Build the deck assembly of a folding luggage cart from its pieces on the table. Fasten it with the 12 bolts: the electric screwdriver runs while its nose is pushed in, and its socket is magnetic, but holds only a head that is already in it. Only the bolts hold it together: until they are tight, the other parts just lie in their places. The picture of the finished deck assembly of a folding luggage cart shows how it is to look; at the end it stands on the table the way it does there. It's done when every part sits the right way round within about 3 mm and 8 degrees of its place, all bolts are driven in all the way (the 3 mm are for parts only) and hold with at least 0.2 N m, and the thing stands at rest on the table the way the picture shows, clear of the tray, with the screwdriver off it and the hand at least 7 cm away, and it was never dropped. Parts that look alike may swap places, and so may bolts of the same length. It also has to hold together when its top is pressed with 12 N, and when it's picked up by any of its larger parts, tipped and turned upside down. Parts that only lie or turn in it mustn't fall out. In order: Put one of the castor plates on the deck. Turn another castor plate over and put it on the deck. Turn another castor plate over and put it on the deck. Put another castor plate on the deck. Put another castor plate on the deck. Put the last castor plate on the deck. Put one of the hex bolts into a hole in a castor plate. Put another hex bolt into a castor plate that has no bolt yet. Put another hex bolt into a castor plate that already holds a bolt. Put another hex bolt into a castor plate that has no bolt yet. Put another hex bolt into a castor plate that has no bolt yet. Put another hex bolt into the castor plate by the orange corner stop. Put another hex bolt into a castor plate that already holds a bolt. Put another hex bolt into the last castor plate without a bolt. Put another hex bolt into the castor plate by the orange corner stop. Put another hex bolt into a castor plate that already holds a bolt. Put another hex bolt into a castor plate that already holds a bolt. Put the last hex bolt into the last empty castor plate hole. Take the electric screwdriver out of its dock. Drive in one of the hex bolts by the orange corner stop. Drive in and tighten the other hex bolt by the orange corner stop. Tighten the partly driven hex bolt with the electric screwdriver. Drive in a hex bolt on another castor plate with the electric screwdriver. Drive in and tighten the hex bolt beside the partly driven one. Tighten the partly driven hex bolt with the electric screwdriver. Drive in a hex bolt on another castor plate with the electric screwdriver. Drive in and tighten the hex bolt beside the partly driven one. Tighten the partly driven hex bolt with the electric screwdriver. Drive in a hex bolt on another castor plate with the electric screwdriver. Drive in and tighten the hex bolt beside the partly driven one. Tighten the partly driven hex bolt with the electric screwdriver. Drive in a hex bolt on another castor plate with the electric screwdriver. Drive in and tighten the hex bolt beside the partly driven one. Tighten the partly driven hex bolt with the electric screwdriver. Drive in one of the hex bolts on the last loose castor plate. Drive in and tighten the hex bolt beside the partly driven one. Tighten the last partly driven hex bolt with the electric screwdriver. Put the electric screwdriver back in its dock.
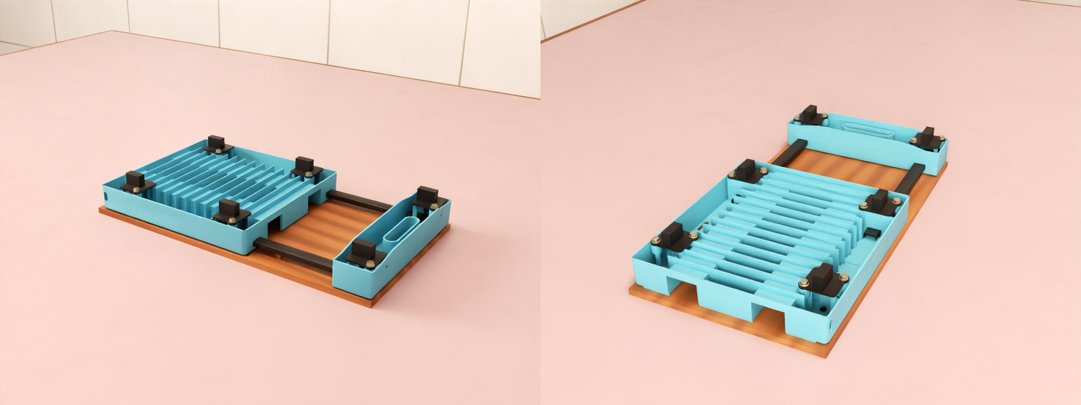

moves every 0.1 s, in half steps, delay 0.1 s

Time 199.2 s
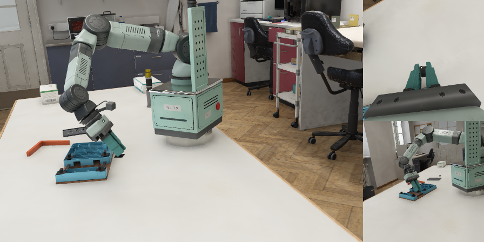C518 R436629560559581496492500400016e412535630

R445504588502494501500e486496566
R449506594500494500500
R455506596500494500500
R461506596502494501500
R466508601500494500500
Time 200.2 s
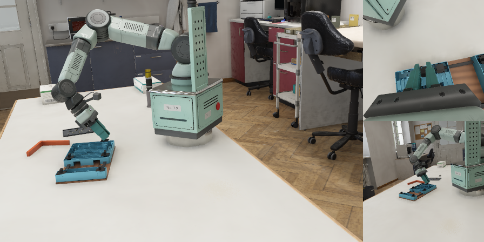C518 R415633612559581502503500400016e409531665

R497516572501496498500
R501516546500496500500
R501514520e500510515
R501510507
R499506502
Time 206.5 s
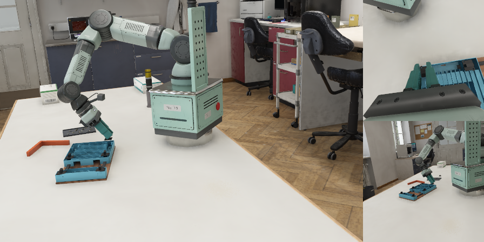C518 R415638628559581504507500400016e410533675

R500506500
R500508500
R500510500
R498510499
R498510499
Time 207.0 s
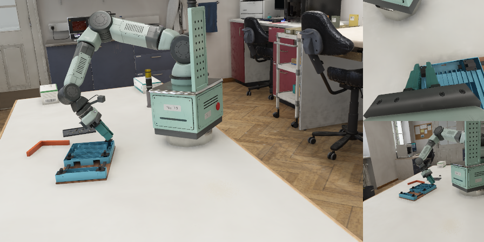C518 R415640627559581504507500400016e410534674

R500510500
R502508501
R500506500
R500506500
R500506500
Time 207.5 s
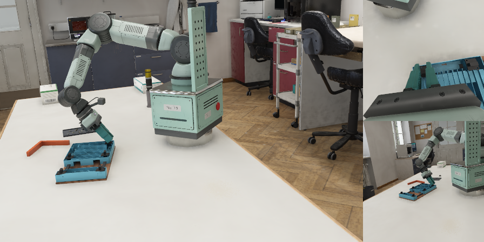C518 R415642627559581504507500400016e409536674

hold
hold
R500500500
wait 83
R500500500500500500515
R500500500500500500508
hold
hold
hold
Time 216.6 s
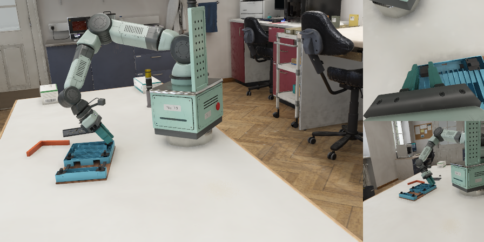C518 R415642627559581504507500400024e409536674

R500498500
R500494500
R500486500
R498482506500498500500
R490478513499494502500
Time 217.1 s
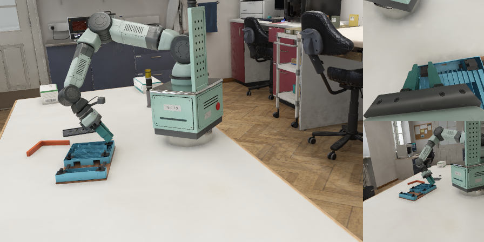C518 R415640627559581504507500400024e410535674

R477476525500488506495
R463476543498478510500
R453480558497470512500
R447482567497468514500
R446484571497466514500e514480529
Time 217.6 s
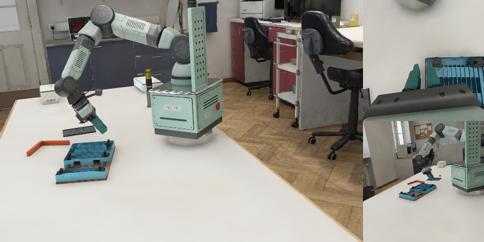C518 R406635638551585513525500403019e412529676

R444488574496466516500
R445492577494466515500
R447494578492464514500
R449496579493464512500
R449498579493466512500e521494545
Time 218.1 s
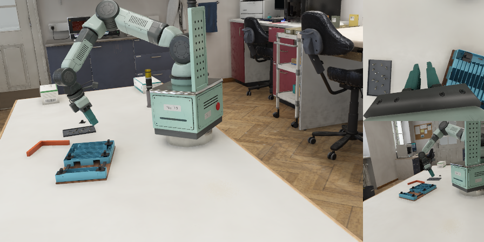C518 R392632658534592521554499416019e417523685

R450498581492466514500
R452500582490466513500
R451500584489466511500
R450502586490466509500
R453502584488466508500e526518558
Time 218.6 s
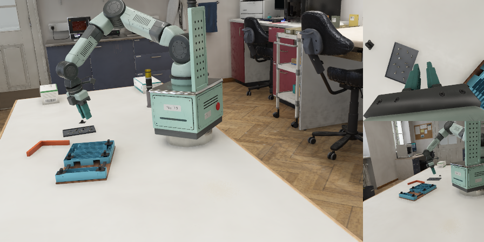C518 R379632680517596521577500437019e423523698

R454504587487466510500
R457510586488466508500
R456512588486466507500
R459516591484464507500
R461520592485466505500e522560552
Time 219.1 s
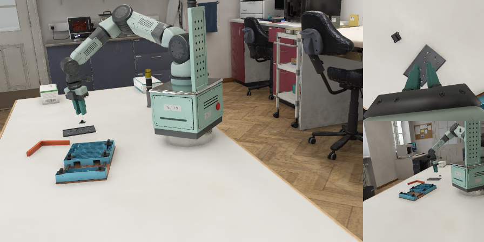C518 R367634704505599512593499464019e430530712

R464524585487468506500
R468526580488470504500
R475522563490474503500
R484518545493484501500
R493510523497492501500
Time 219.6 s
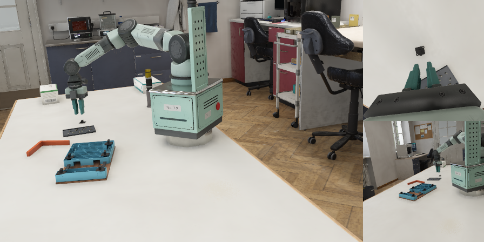C518 R359640724501600501599499490019e433546721

hold
hold
hold
hold
hold
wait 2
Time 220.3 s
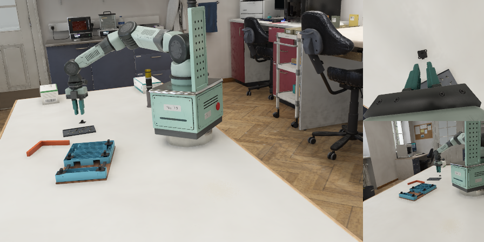C518 R359641726500600501600500492019e433548722

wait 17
R499504502
R499510504
R500520506
R501530507499500502500
R501534509
R500534511
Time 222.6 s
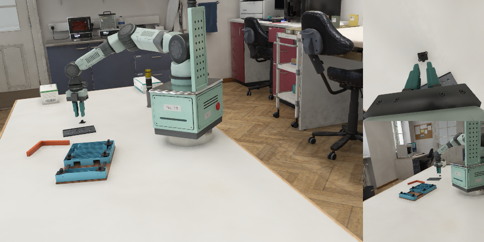C518 R359645727500600500600500492019e432551722

R501530507500502500500
R503522503
R499514502
R499508502
R500504500
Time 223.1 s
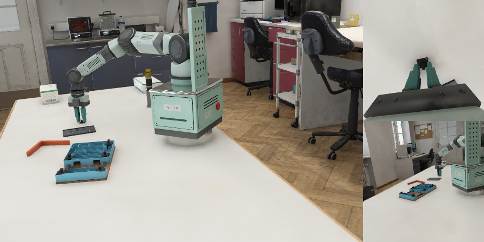C518 R359651729500600500600500491019e432556721

R500500500500500500480
hold
R500500500
hold
hold
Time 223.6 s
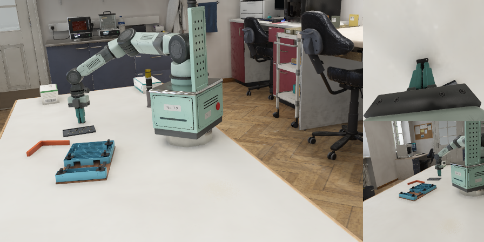C518 R359652729500600500600500491007e432557721

hold
hold
hold
hold
Re474460468
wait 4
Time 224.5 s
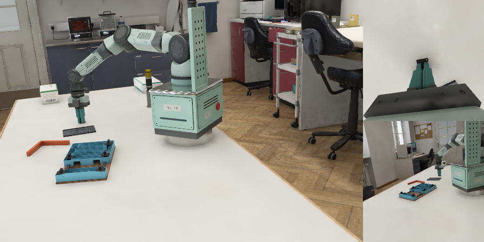C518 R359652729500600500600500491006e428551717

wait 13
R500498500
R500496500
R500492500
R501486498
R501478492500506500500
R502472486500512500500
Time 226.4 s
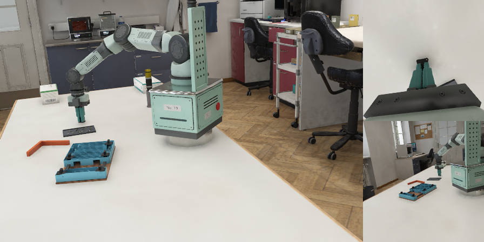C518 R359650729500600500600500491006e429550718

R502468475498522499500
R503462465498530499500
R505462457500534500500
R506464453501536498500
R505468450500538500500
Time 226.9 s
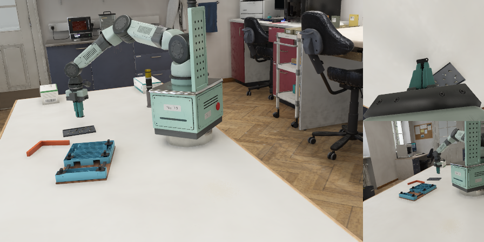C518 R360641721499600500595501470006e429539715

R506472453500538500500
R506476453498538499500
R506480453498538499500
R505484455500538500500
R504484452500538500500
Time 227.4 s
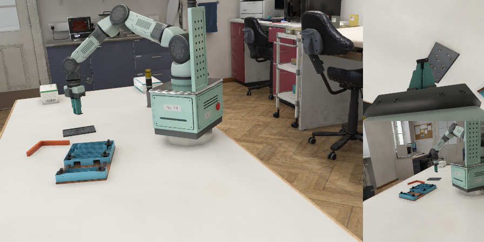C518 R361634709500600500579500439006e428528709

R508488454500538500500
R507492455498536499500
R508492454498536499500
R508494454501538498500
R508494454501538498500e493480469
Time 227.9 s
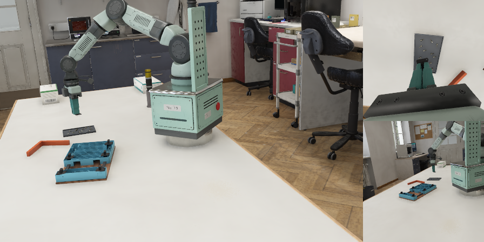C518 R363631696500600500554500416006e426521701

R508496454500538500500
R510498454500538500500
R509498452500538500500
R508498454500538500500
R510498454500538500500
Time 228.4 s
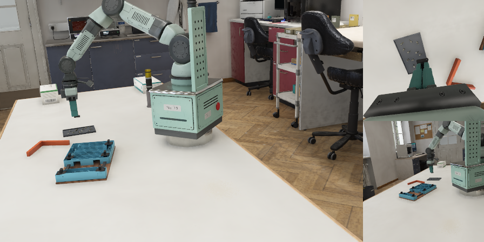C518 R365631684500600500521500402006e423515691

R510500454500538500500
R509500456500538500500
R509500456500536500500
R510502454500538500500
R510502454500536500500
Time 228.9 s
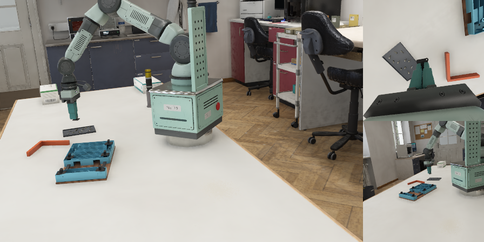C518 R367630672500600501486501401006e422511681

R512502455500538500500
R511502457500538500500
R511502457500536500500
R512502455500536500500
R512502455500538500500
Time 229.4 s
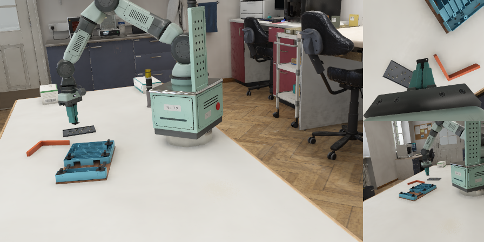C518 R370631660500600501453501412006e420509669

R512504455498538499500
R511504457498536499500
R511504457500536500500
R514506456500538500500
R514508456500538500500
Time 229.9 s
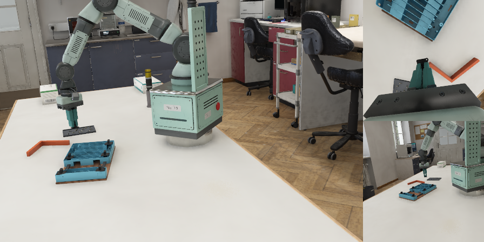C518 R373632648500600500426501433006e420508658

R512508455500538500500e501502461
R513508458500538500500
R514508460500538500500
R515510458500538500500
R514510456500538500500
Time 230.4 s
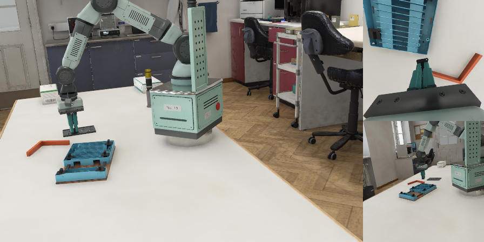C518 R376634637501600500407501463006e420508647

R512510460500534500500
R510512465500530500500
R507514477500520500500
R504514484500512500500
R502510494
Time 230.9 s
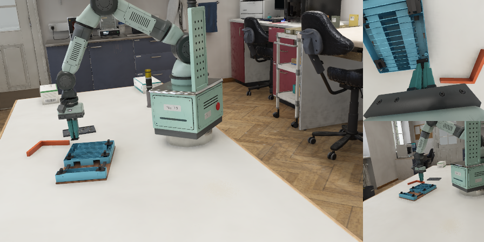C518 R379637627501600500400501491006e421510637

R501508498
hold
hold
hold
hold
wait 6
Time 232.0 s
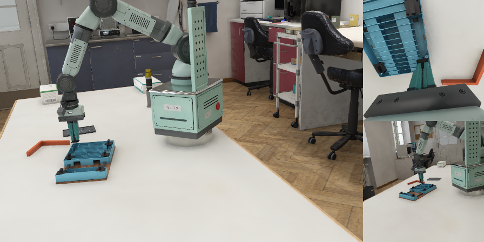C518 R379639627501600500400501493006e421511636

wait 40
R500502500
R500506500
R500512500499502502500
R498518499
R500518500
R498512499
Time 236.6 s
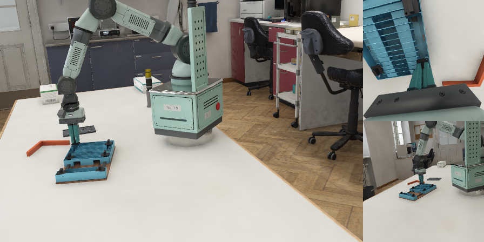C518 R379642626500600500400500494006e420512636

R500508500
R500508500
hold
R500502500
hold
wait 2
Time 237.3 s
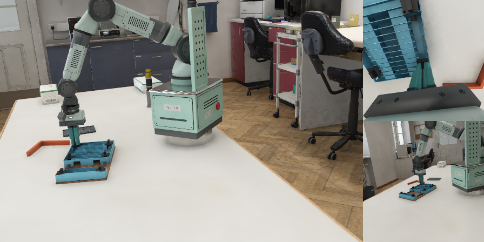C518 R379644626500600500400500494006e419514636

hold
Re504500484
hold
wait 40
R500502500500500500514
R500502500500500500508
